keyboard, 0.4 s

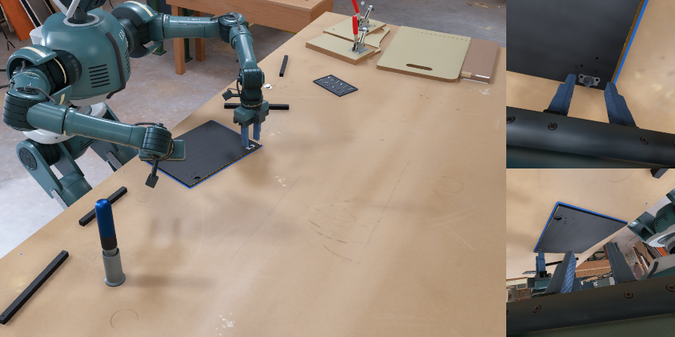R -211 855 1260, -2 69 72, -100 0 -2, 44. L 11 955 1516, 0 100 0, 67 0 74, 42. Base. Camera 991, 1 58 82, 100 -2 0

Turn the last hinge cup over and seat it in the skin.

L> d4 r26 w36 q16
